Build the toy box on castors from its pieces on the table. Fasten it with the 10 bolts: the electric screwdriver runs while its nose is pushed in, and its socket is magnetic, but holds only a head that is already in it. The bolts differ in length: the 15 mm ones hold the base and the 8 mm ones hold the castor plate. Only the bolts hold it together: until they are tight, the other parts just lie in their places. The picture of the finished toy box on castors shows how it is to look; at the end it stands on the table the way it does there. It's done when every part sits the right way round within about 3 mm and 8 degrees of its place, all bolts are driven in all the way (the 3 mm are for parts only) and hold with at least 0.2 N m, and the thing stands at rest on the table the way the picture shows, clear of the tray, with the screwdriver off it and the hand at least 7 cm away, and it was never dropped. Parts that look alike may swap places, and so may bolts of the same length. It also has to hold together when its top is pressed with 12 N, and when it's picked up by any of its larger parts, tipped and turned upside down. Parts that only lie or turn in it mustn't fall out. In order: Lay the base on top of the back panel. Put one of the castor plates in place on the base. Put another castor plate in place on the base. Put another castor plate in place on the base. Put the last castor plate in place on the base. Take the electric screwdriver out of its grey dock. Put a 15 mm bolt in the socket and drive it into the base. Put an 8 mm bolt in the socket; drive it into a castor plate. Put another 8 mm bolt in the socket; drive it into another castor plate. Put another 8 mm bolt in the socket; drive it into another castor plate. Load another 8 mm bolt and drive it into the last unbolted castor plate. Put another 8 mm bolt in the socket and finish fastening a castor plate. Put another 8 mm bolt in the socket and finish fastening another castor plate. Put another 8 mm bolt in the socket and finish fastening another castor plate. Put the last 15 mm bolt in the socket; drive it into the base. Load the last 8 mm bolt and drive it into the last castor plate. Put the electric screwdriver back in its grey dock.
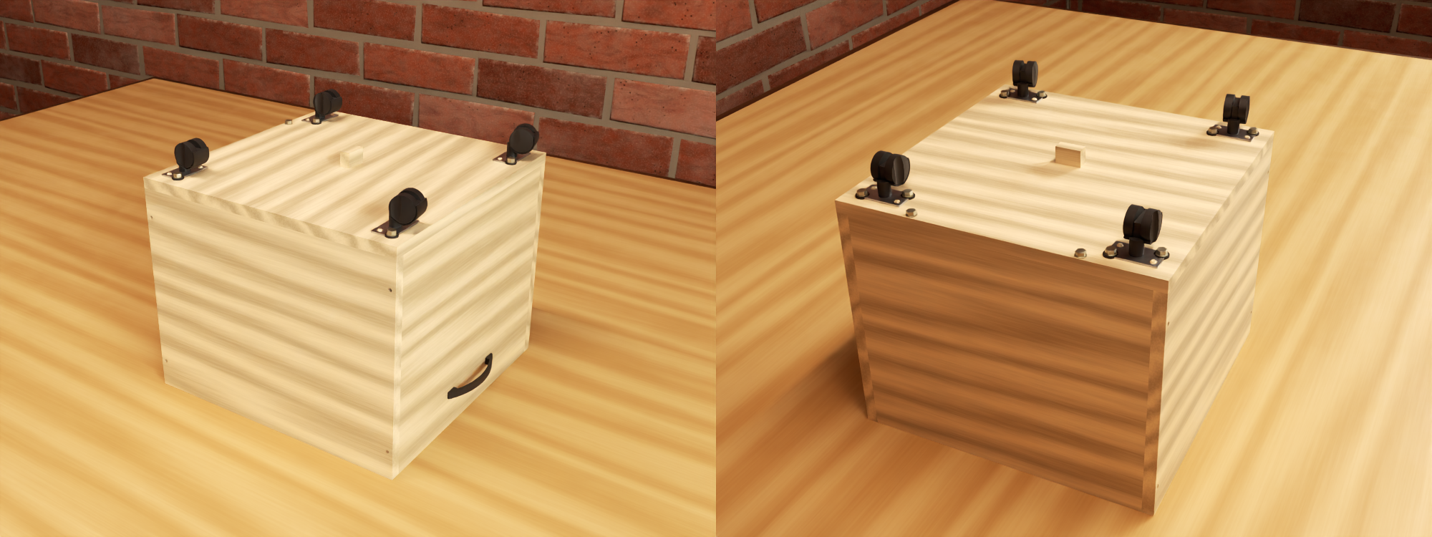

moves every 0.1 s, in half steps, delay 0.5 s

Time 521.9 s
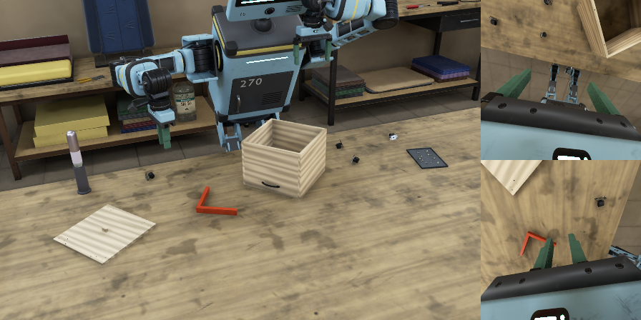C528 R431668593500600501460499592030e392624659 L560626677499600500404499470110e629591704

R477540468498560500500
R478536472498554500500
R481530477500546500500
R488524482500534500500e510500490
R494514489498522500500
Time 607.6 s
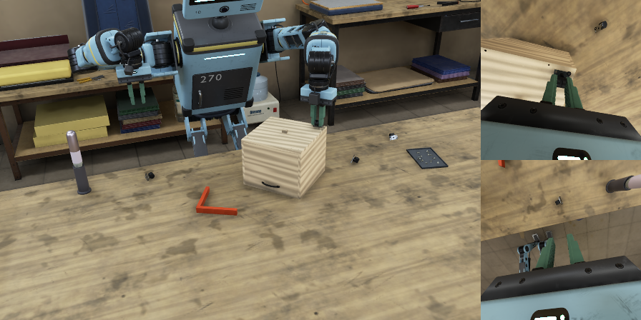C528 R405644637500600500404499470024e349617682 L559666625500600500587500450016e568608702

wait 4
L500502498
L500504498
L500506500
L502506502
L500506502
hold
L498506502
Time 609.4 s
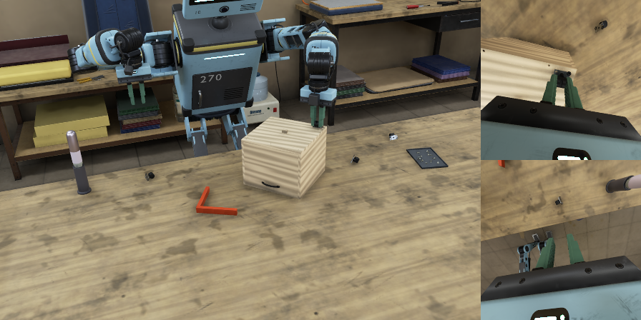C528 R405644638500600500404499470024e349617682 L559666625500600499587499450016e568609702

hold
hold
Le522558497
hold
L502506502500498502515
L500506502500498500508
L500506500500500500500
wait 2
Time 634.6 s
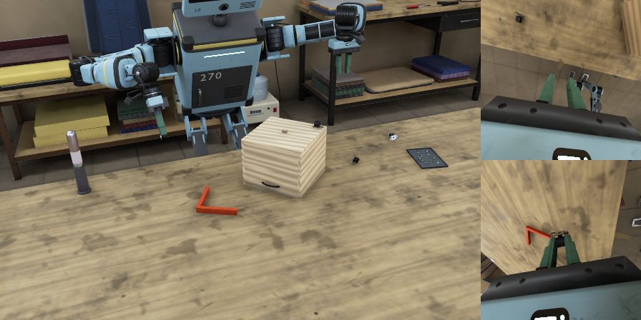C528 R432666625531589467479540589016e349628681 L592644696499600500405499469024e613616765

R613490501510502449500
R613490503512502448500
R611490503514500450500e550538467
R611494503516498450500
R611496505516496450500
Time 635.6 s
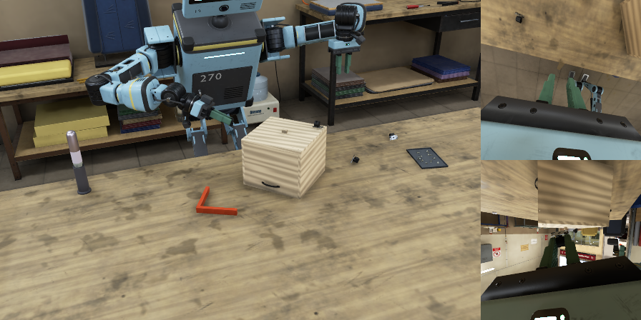C528 R491659625592531477518518597016e369644666 L592644696499600500405499469024e613617765

R521514504504498489500
R511516504
R505516503
R502510502
hold
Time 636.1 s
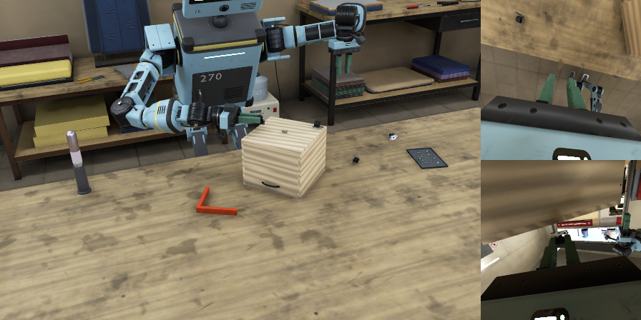C528 R512659627599502486514501599016e388668667 L592645696499600500405499469024e613617765

R500502500
R500504500
hold
hold
hold
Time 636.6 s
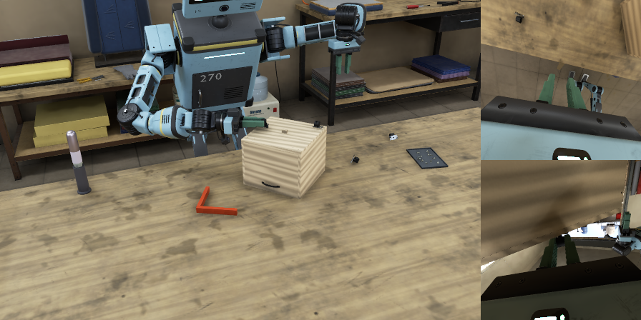C528 R514662627599500486514500599016e391672669 L592644696499600500405499469024e613617765

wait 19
R500504500
R500508500
R500508498
R500504498
R500502500
R500504500
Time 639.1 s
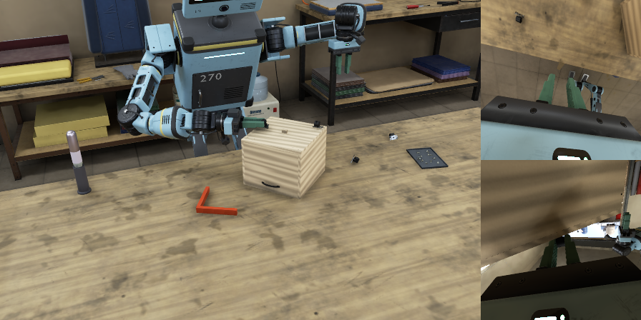C528 R514663627599500486514500599016e391673669 L592644696499600500405499469024e613617765

hold
R500504498
hold
hold
R500502500
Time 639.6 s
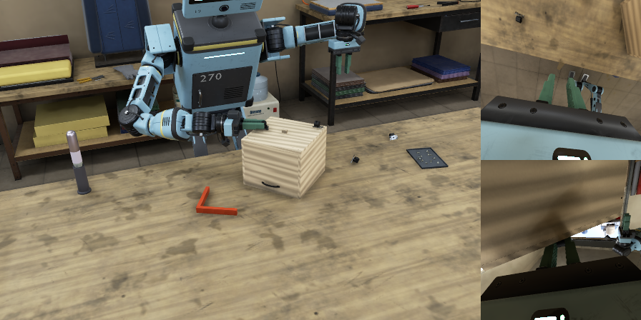C528 R514664627599500486514500599016e391674670 L592644696499600500405499469024e613617765

hold
hold
hold
hold
hold
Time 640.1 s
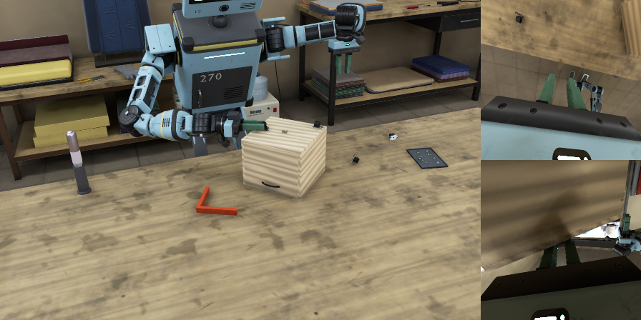C528 R514665627599500486514500599016e391675670 L592644696499600500405499469024e613617765

hold
hold
hold
hold
R500502500
hold
R500504500
hold
R500500500500500500500
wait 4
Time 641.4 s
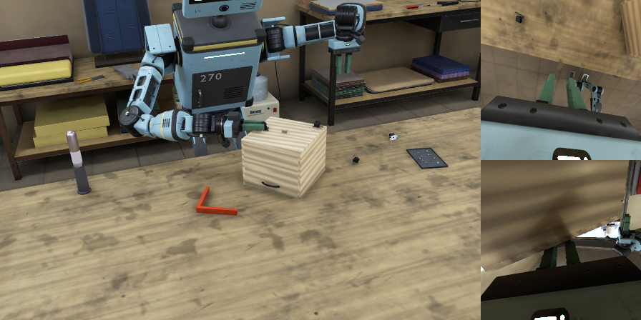C528 R514665627599499486514500599016e392675670 L592644696499600500405499469024e613617765

hold
hold
hold
R500500500500500502514
R500500500500500502508
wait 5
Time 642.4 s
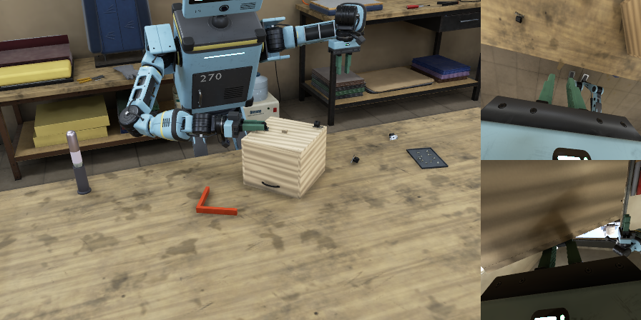C528 R514665627599500486514500599024e391674670 L592644696499600500405499469024e613617765

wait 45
L500500500500500500505
R486498503 L490502490500508502500
R470494504 L477504478501518504500
R452492504493500506500 L462506463499530506500
R440488505485498515500 L449506452498540509500
R430486507473496528500 L436508440486548511500
R422488506463494538500 L428510429471552518500
R414488510458490544500 L421512427465554520500e494508471
R413488512457486546500 L419510425467552517500
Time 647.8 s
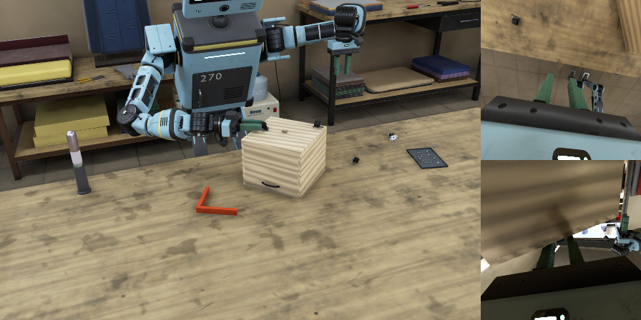C528 R509664628599501486514501599024e385673671 L589645692497600500402497478029e612616760

R412486510457482546500 L419510427476554511500
R416486508461480547500 L424512432487556505500
R418482507461476547500 L426512432490556502500e465500420
R418484509463472547500 L427514434492554500500
R416486510466468544500 L427516434496556499500
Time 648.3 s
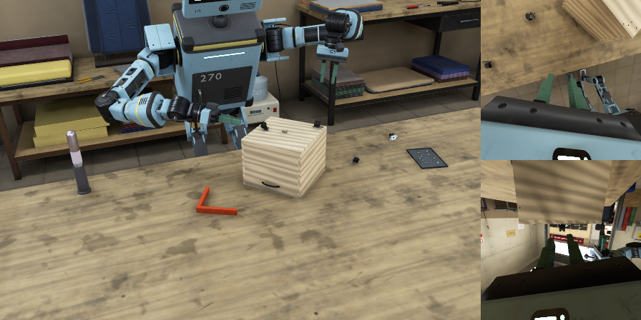C528 R488661630595527487503534594024e366653671 L570647675481597485405486526029e610617749

R414486508468466544500 L425516434499558496500
R413486506471462545500 L425512436501560496500
R415486506473460545500 L429510437502560498500e412494412
R413484506475458544500e492470502 L429510437497558503500
R409480505479456543500 L425512436488556509500
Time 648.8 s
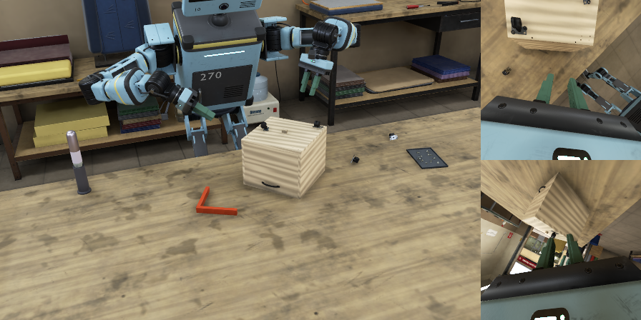C528 R465657632578561489464559572024e356639676 L549651656470595488431488572029e599619726

R409476507483454545500 L430510439484550512500
R414480510487452544500 L439510441484542510500e421502457
R414480510491450543500 L453508453487532507500
R412480508492450540500 L470506465489522506500
R418484507498454537500 L486508483495512503500
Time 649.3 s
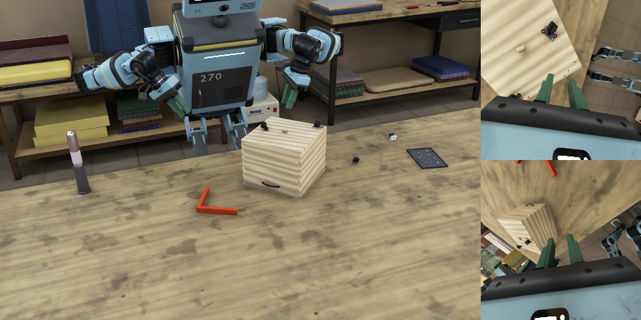C528 R441653634551586492421550536024e352631678 L529655639467594504480489597029e575620704

R429482503499460533500 L496500493
R446486503501468526500e498480502 L502498498498500500500
R460490504502476518500
R478494503502486510500e497486505
hold
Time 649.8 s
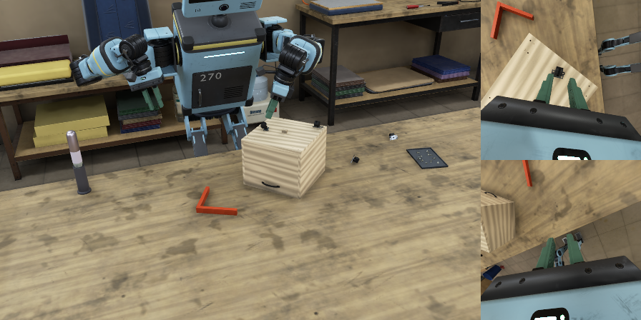C528 R417648636517599497402517491024e351626679 L516657626462592505512499599029e559621696

hold
hold
hold
hold
hold
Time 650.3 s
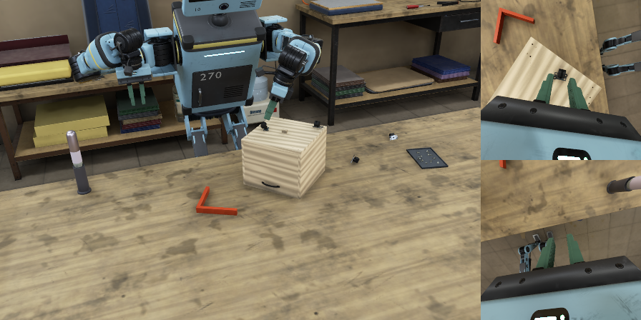C528 R405644637500600500405500470024e350622680 L516657626462592505513500599029e559620696

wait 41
L496510501
L491524504500502500500
L487532505
L486532503
L490526500
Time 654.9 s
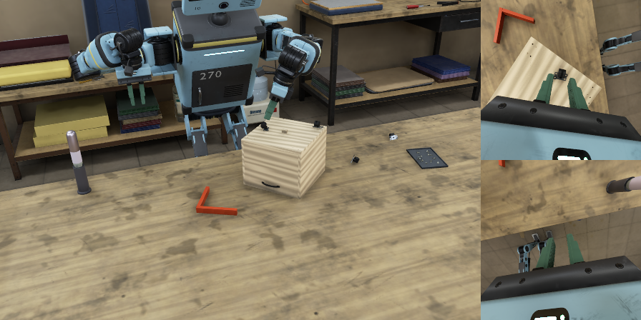C528 R406645637500600500405500470024e350622680 L516657626462592505513500599029e559620696

L492520500
L494512501
L498506500
L500504500
hold
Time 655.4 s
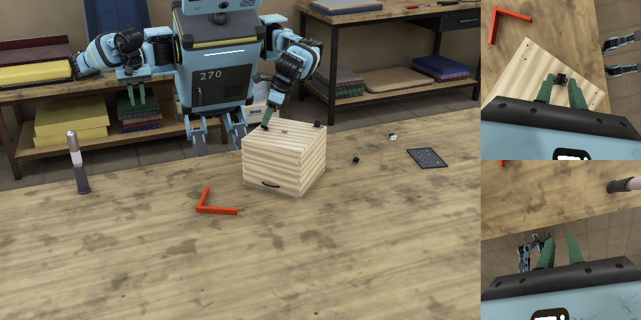C528 R406645637500600500405500470024e350622680 L513664627462592505514500599029e560624696

L498502500
hold
hold
hold
hold
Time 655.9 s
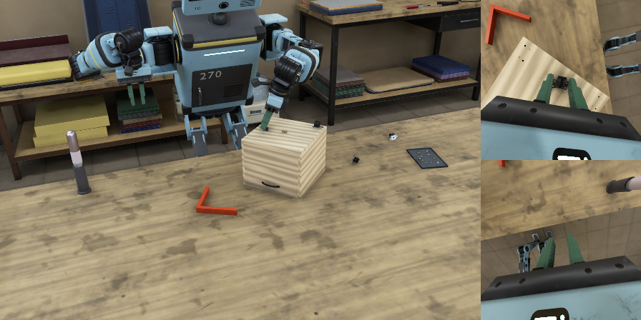C528 R406645637500600500405500470024e350622680 L512666627462592505514500599029e560625696

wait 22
L500502500500500500471
hold
hold
hold
hold
hold
hold
hold
hold
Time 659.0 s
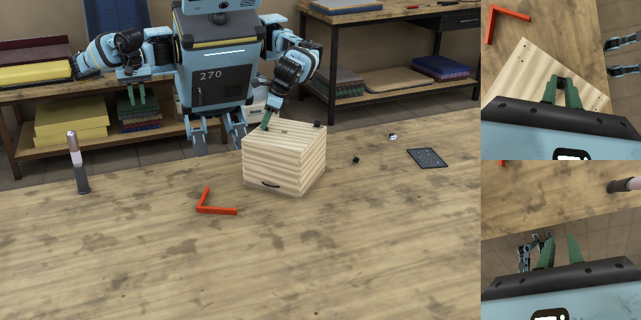C528 R406645637500600500405500470024e350622680 L512666627462592505514500599016e560626696

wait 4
L500490502
L500474502
L501464506500492498500
L505464513501476496500
R500500500 L511472522503458493500e550478524
L517482531503444493500
L520490535501436494500
L520494537501434496500
L522492536500434498500e557482539
Re502502500 L524490536498432500500
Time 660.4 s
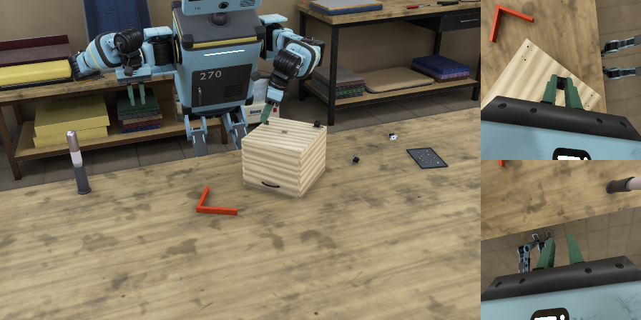C528 R405645637500600500405500470024e350622680 L513659629463593501501500600016e566621699

L522492534497434505500e545486538
Re498492502 L516486529495440505500
L516510525499452504500
L509504514497468505500
L504518511499484504500
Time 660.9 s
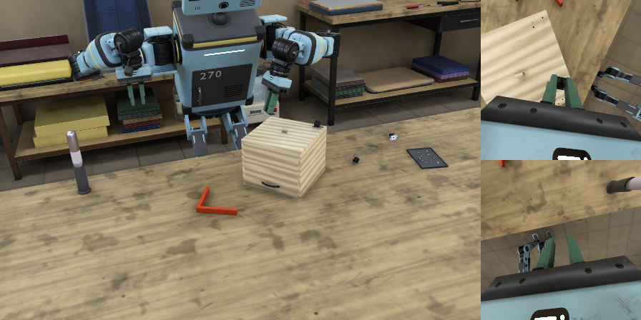C528 R406645637500600501405500470024e351623679 L519657638473594481444500583016e582617709

L503516505
L501514504
L500510502
L500504500
hold
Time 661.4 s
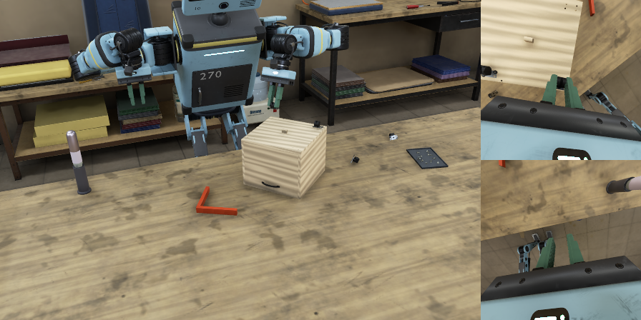C528 R405645637500600500405500470024e350622680 L522656645480593468414500552016e589615716

L502502500
hold
hold
hold
L500500500500498498500
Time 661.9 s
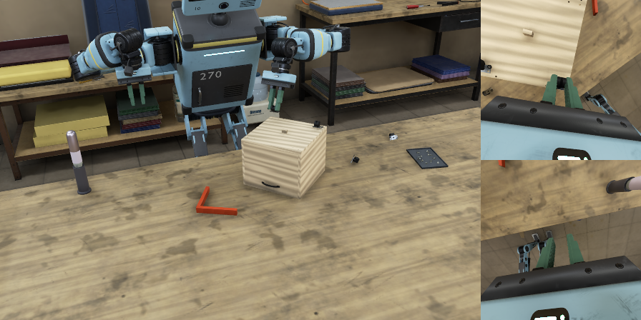C528 R405645637500600500405500470024e350622680 L523659646480592467414499551016e590617716

hold
L500500500500500500500
hold
hold
hold
hold
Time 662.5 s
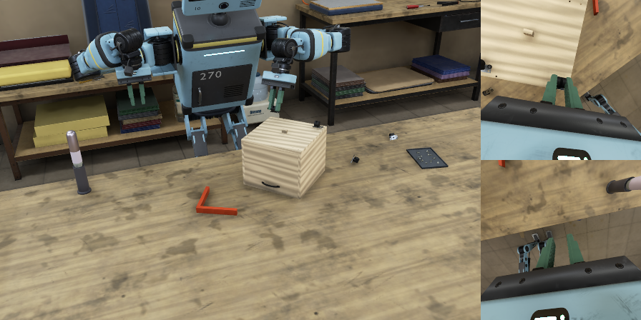C528 R406645637500600500405500470024e350622680 L523659646481592467414500550016e590617716

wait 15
L500508500
L498518502498500500500
L498522502497500503500
L500520500
L500514500
L498508500
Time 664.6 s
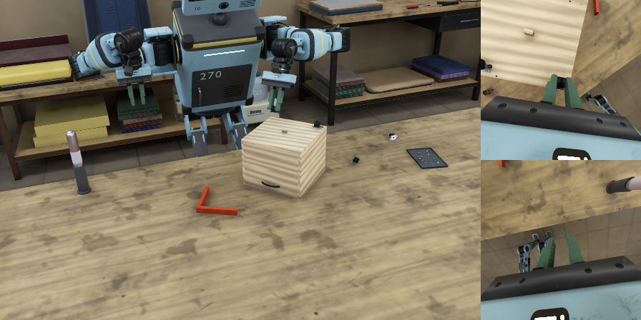C528 R405645637500600500405500470024e350622680 L523660646480592467414500551016e590617716

L500506500
L500506500
L502506500
L500504498
L500504498
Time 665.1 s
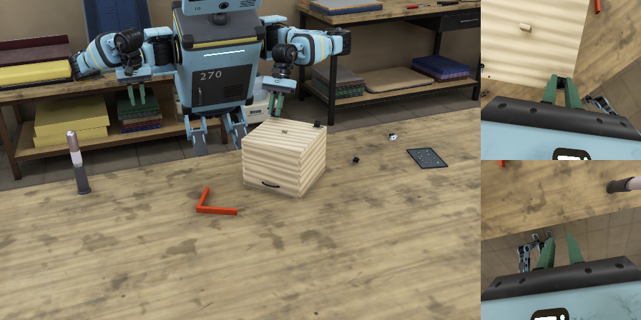C528 R406645637500600500405500470024e350622680 L523664646479592466414500551016e591620717

hold
hold
hold
hold
hold
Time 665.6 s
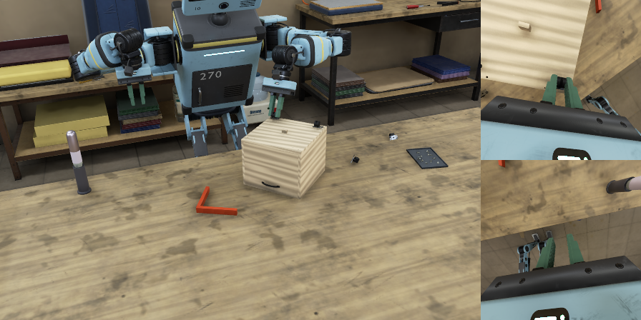C528 R405645637500600500405500470024e350622680 L523666646479592466414500551016e591621716

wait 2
L500502500
L500504498
L502504498
L502504502
hold
L501504504
hold
L498506502
hold
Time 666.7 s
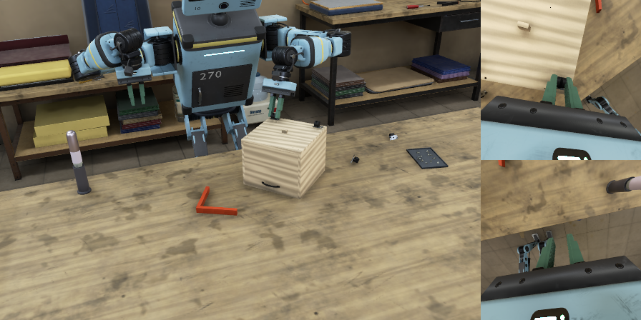C528 R405645637500600500405500470024e350622680 L523666645479592466414499551016e591621716

L498504500
hold
L500506500
hold
hold
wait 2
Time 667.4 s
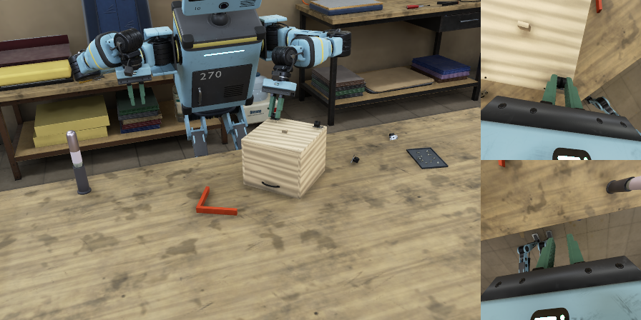C528 R406645637500600500405500470024e350622680 L523666646480592465414500551016e591621716

hold
Le494578493
L500506500500500500515
L502504502500498500508
L500504500500500500500
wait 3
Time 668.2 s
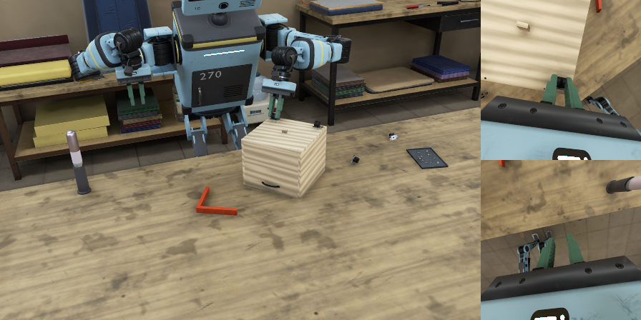C528 R405645637500600500405500470024e350622680 L523667646479592466414500551020e590631716

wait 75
L501490504
L504474507500500500512
L518462508502498500500
L538460506504494501500
L563468497508488500500
L583484486513482501500
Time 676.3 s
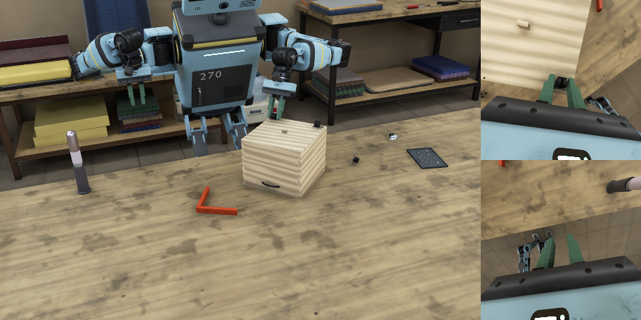C528 R405645637500600500405500470024e350622680 L523667646479592466414500551024e590631716

L594496480515478501500
L602500480515478501500
L603498482513478501500e512488516
L600498481512476499500
L598500481512476498500
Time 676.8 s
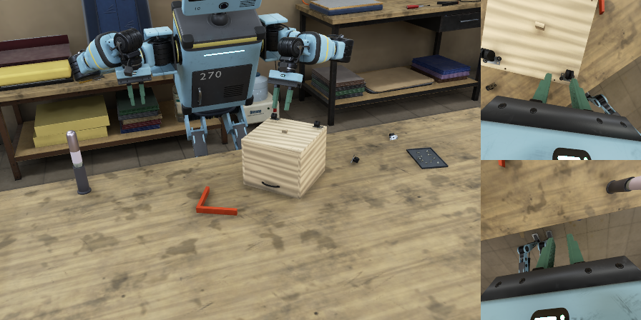C528 R405645637500600500405500470024e350622680 L533658646481593468411497545036e594627719

L597506484514478497500
L599504485512476498500
L599512485512474498500
L595532486514474497500
L583554485516472497500
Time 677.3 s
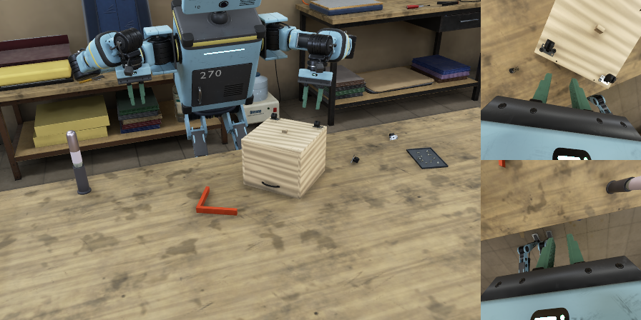C528 R406645637500600500405500470024e350621680 L560658641486596477403492524036e596625723

L563574487513472495500
L543588491511474494500e484524481
L534598497511474494500
L528596498511476494500
L522588497509478494500
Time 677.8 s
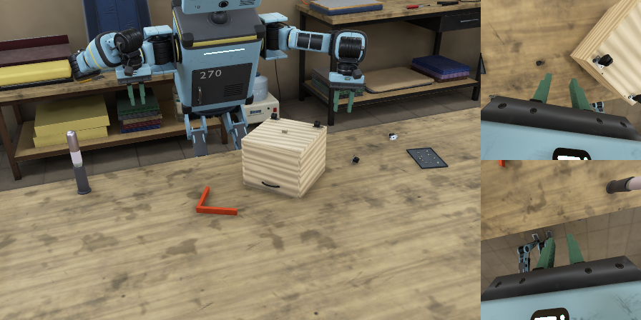C528 R405645637500600500405500470024e350621680 L587663637492599487400491500036e593625719

L516578497507484496500
L510560498503490497500
L506544501
L504528501
hold
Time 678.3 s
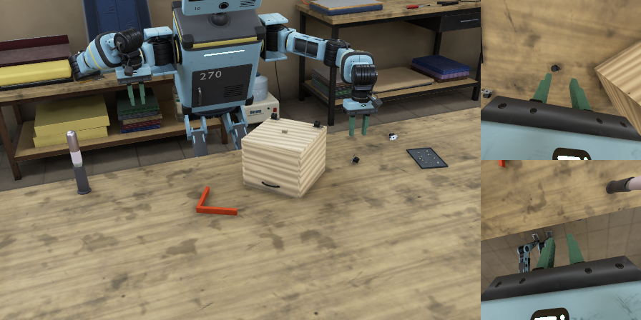C528 R406644637500600500405500470024e350622680 L598687635498600497403497476036e587634713

hold
hold
hold
hold
hold
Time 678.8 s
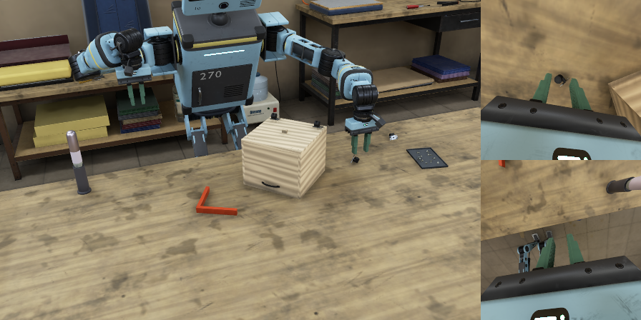C528 R406645637500600500405500470024e350622680 L600700635500600500405500469036e583638710

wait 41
L495500503500506502492
L483498508499516506500
L470496513498528511500
L459494517495540515500e531500528
L445494522494552518500
L436494528490560521500
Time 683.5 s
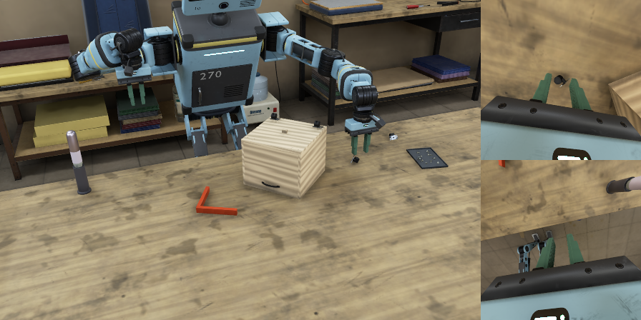C528 R405645637500600500405500470024e350622680 L599700635499600500404499471035e584638711

L431496529488562523500
L431494529487564523500
L432492529482564522500
L436492528480562523500
L438492527478560523500e518512527
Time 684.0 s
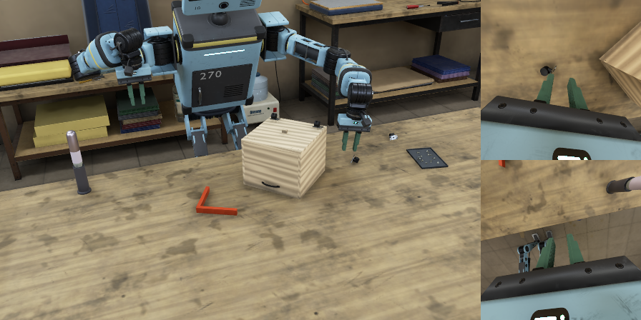C528 R405645637500600500405500470024e350622680 L587698641485599498402485512028e592640719

L438490525474560522500
L436490526472560522500
L434490526470558521500
L438492525467552519500
L443492522469548519500
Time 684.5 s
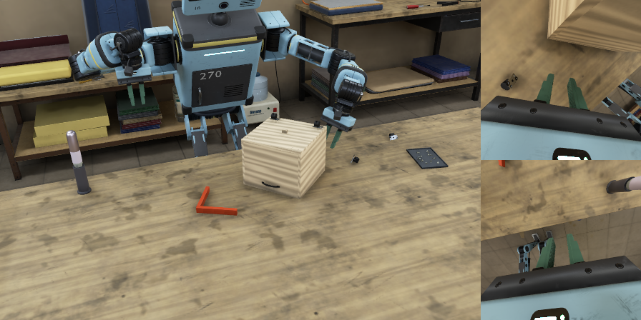C528 R405645637500600500405500470024e350622680 L569696648463593496430475567028e597644727

L455492518475538516500
L466494511480528512500
L477496509487518507500
L491500504495508503500
L498500500e500494502
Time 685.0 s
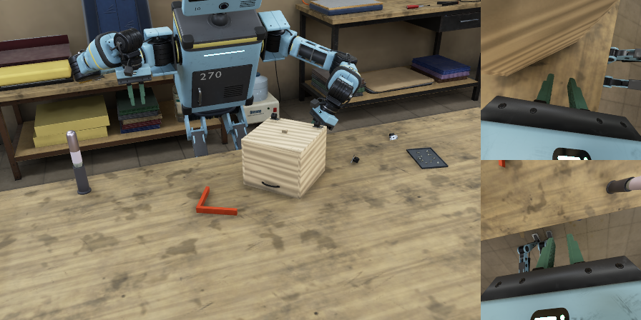C528 R406645637500600500405500470024e350622680 L552694655445583495477491597028e600650733

hold
hold
hold
hold
B502503500
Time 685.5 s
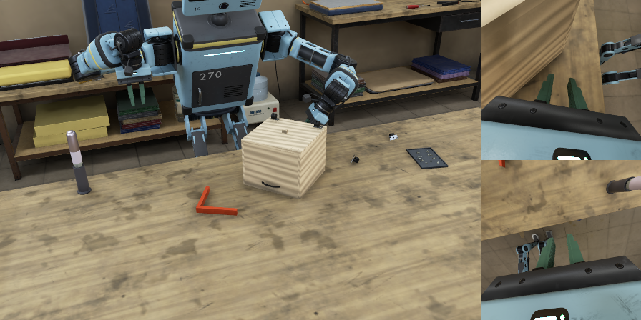C528 R406645637500600500405500470024e350622680 L547693657439579495492501600028e600652735

B506508500
B509514500
B513520500
B516524501
B519528501
B521531501
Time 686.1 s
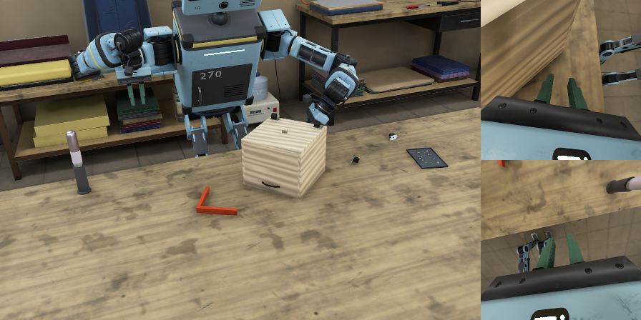C528 R406645637500600500405500470024e352622679 L547693657439579495492501600028e602651734

B522534500
B523535500
B524536500
B524536501
B523535501
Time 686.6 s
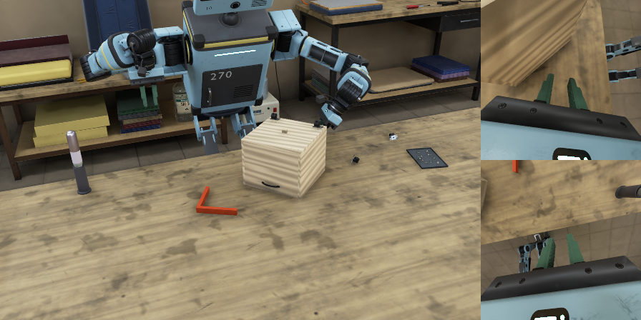C528 R421645632500600500405500470024e368622674 L562693652439579494491501600028e617651730

B522533501
B521531500
B518527500
B515523500
B512518501
